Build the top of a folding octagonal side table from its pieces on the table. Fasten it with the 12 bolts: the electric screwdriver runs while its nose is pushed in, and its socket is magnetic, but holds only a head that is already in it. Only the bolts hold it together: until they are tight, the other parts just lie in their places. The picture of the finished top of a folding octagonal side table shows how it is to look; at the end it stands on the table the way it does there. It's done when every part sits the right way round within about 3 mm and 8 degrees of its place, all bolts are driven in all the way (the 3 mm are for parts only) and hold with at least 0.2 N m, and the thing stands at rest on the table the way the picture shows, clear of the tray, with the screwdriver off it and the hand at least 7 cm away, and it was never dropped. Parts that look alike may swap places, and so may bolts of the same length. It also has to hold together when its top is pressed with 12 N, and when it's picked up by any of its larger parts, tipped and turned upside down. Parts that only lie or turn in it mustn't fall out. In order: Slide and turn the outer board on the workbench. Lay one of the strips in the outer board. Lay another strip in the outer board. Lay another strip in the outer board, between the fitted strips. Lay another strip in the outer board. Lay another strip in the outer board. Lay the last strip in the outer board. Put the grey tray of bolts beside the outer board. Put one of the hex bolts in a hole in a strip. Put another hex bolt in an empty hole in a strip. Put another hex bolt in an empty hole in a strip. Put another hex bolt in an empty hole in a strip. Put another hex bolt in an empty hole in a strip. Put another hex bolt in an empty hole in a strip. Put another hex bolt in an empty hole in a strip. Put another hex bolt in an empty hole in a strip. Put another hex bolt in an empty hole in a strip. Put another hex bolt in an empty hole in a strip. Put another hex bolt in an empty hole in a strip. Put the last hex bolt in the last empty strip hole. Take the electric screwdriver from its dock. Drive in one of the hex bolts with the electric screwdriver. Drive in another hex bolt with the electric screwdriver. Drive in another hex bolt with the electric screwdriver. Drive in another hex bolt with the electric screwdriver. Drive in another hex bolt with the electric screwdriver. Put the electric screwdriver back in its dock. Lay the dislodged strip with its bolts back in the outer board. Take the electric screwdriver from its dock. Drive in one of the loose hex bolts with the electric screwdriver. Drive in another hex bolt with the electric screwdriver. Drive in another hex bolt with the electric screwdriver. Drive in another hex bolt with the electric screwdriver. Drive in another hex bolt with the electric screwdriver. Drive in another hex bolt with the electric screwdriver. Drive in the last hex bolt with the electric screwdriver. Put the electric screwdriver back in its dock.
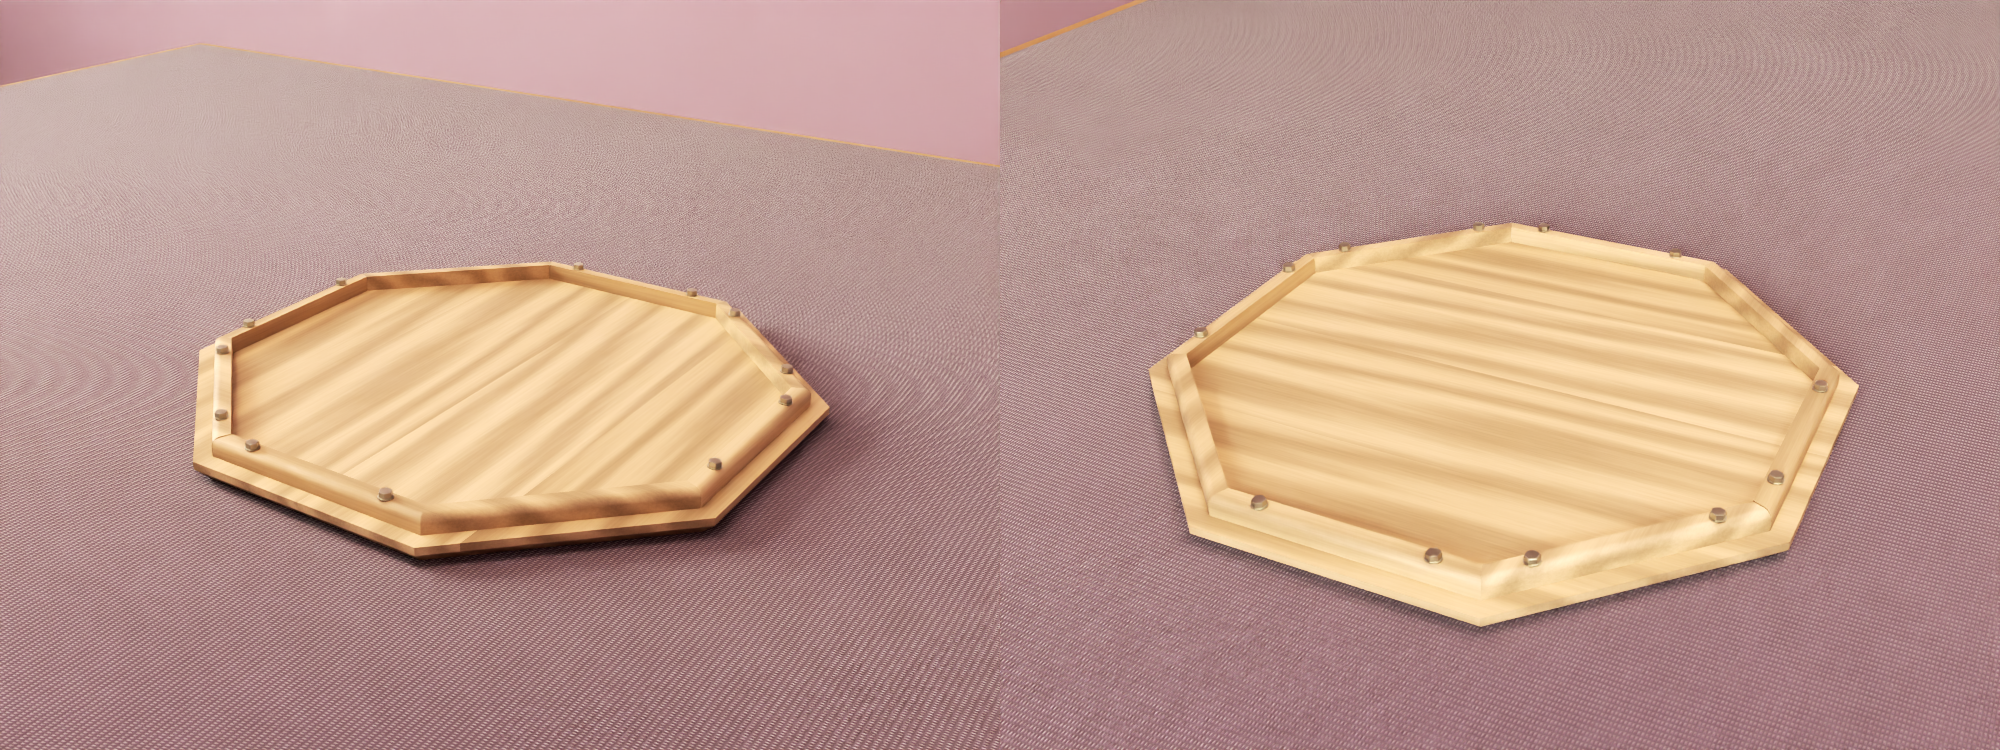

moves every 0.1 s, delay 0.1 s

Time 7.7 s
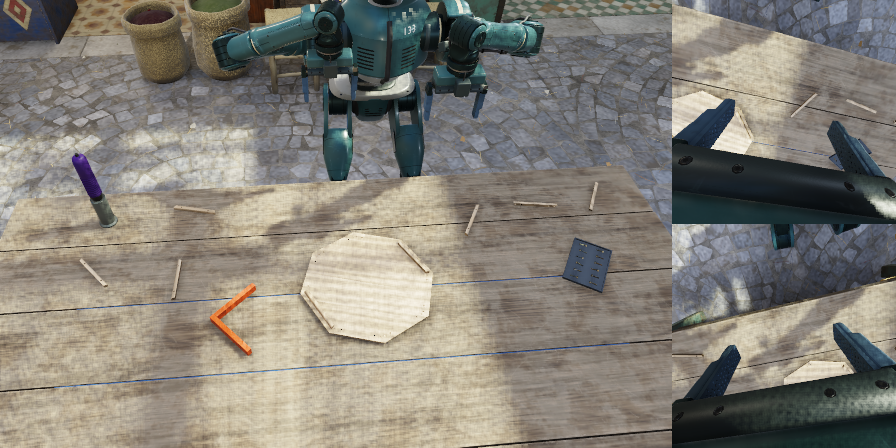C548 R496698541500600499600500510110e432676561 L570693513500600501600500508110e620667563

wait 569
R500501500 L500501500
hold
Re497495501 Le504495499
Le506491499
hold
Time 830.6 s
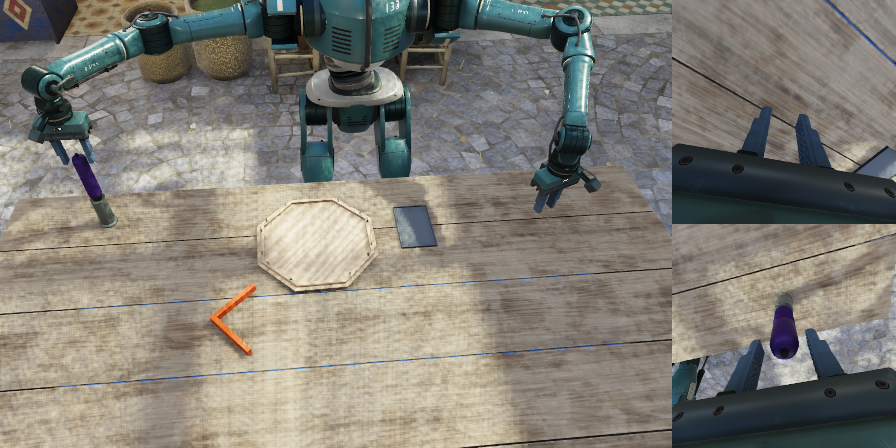C548 R345715491500600501400500491050e387661553 L633740483499600499409499458030e643655551

R500526500
R500518500
R500510500
hold
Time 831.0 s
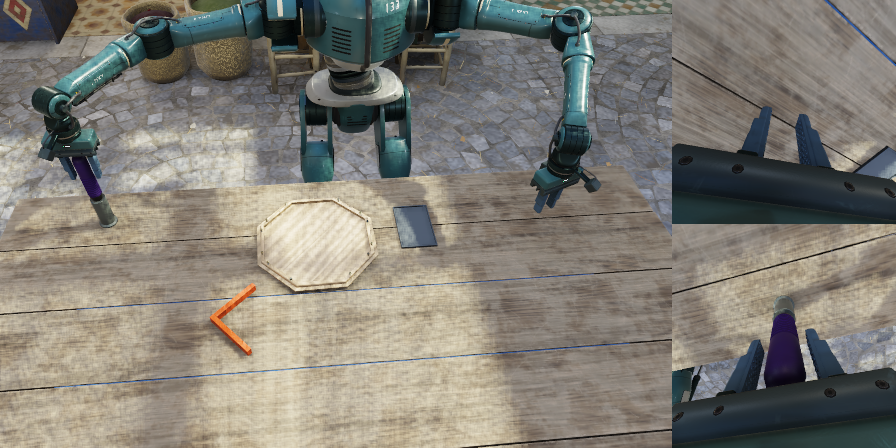C548 R345725491500600500400500491050e387663553 L633740483499600499409499458030e643655551

hold
R500500499500500500460
R500500500500500500460
R500500500500500500460
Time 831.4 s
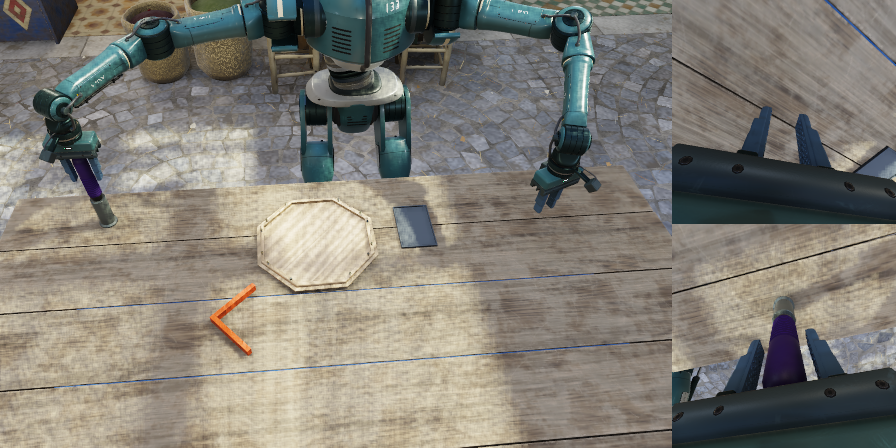C548 R345725491500600500400500490039e387663553 L633740483499600499409499458030e643655551

R500500500500500500461
hold
R500500500
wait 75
R500496500
R500492500
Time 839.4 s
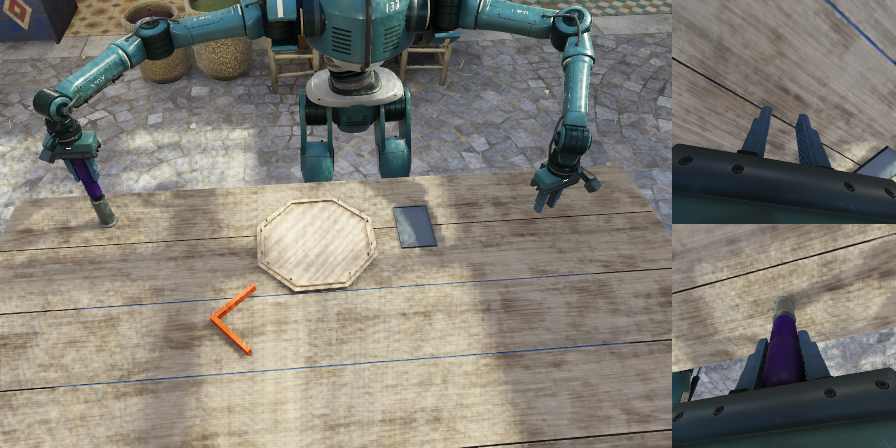C548 R345725491500600501400500490033e387663553 L633740483500600499409499458030e643655551

R500482500
R500471501
R500465500
R501464500
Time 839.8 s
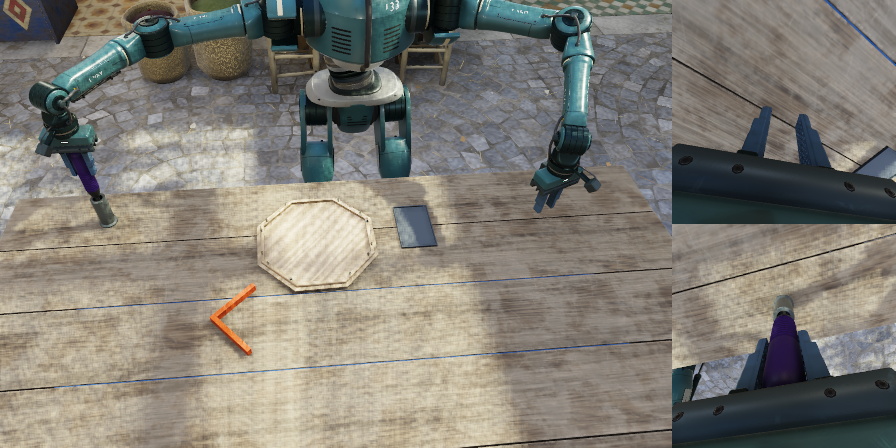C548 R344716491500600501400500490033e387661554 L633740483500600499409499458030e643655551

R501464499
R501464499
R508468500
R518474500
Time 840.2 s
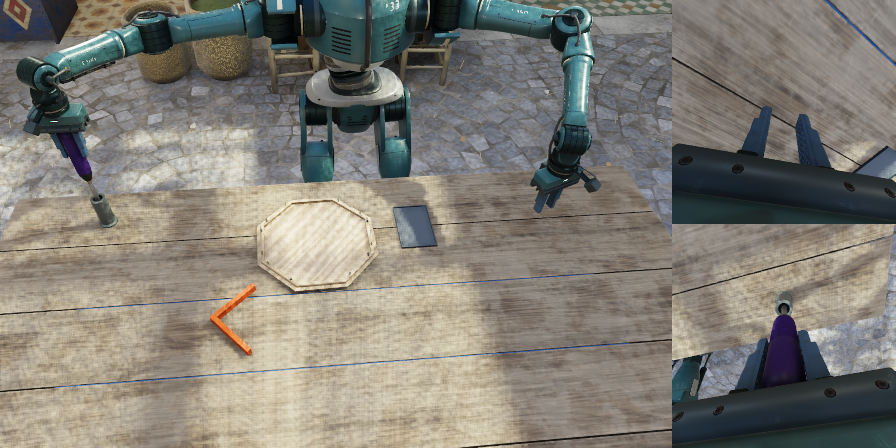C548 R346700490500600500400500491033e387658552 L633740483500600499409499458030e643655551

R531484501
R543495501
R550501502
R552501501
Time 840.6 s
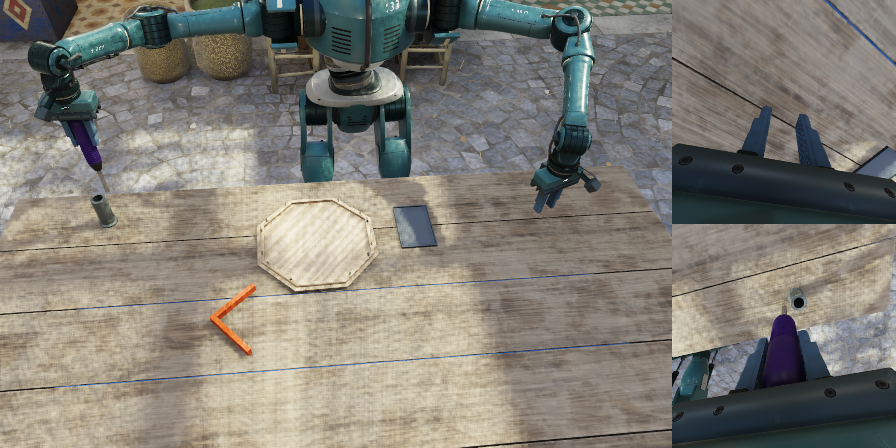C548 R362697491500600500400500491033e385659561 L633740483500600499409499458030e643655551

R553501501
R553501501
R552502501
R551502500
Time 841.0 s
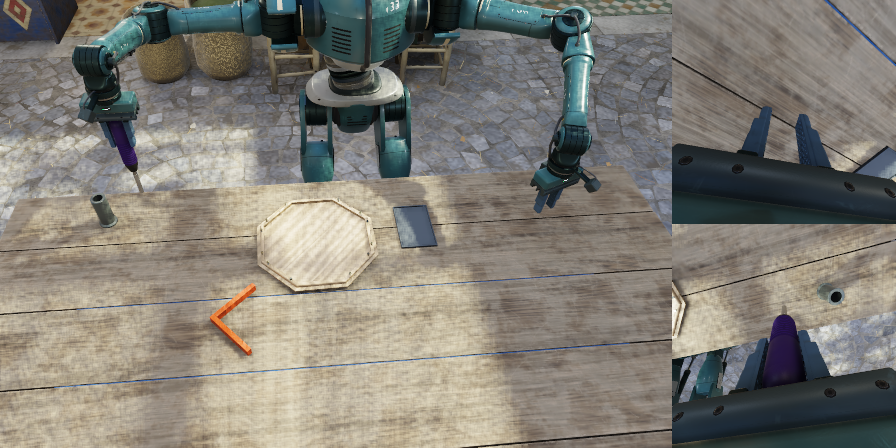C548 R383698491500600500400500491033e384659565 L633740483500600499409499458030e643655551

R551502500
R552502502
R552502502
R551502502
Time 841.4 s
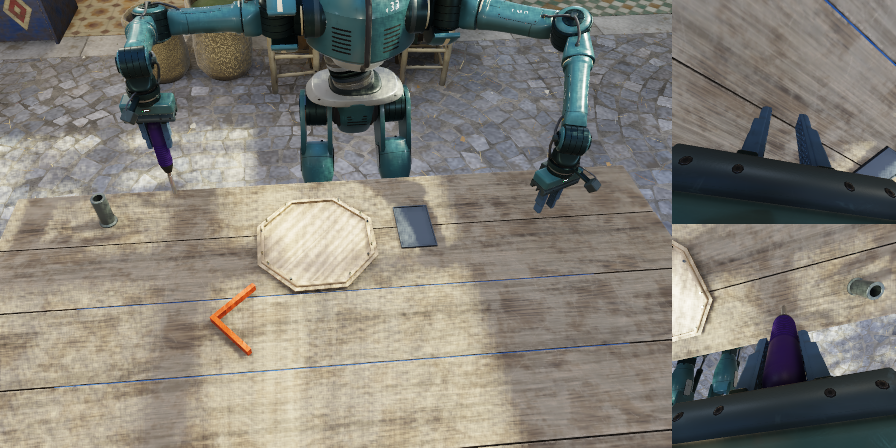C548 R402699492500600500400500491033e384659563 L633740483500600499409499458030e643655551

R551502501
R553501501e505498480
R553501501
R552502502
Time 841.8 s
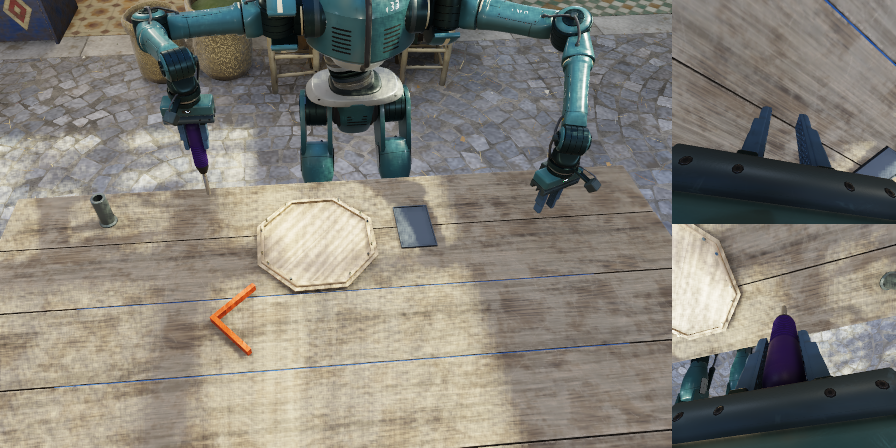C548 R424700492500600500400500491033e386659555 L633740483500600499409499458030e642654550

R551503503e510499472
R552502502 Le501503501
R552502502e516497466
R552503502 Le501504502
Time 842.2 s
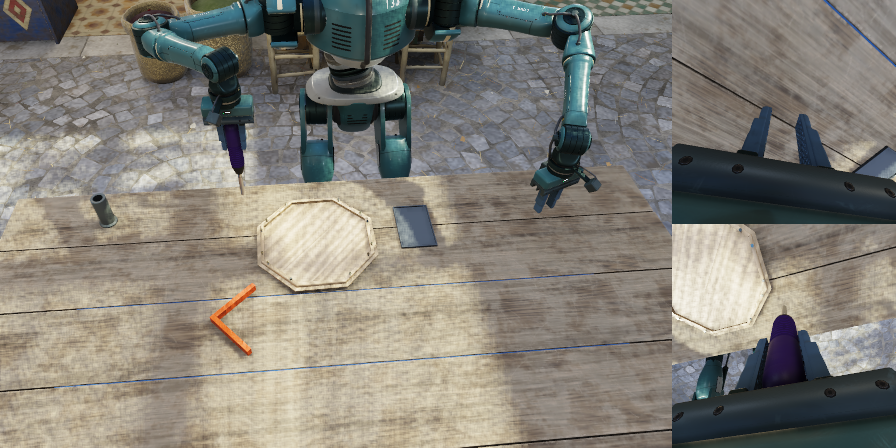C548 R446702493500600500400500491033e392659542 L633740483499600499409499458030e643654550

R552502501e522495463
R552504501 Le500504502
R553500500e530492462
R553502502 Le500504501
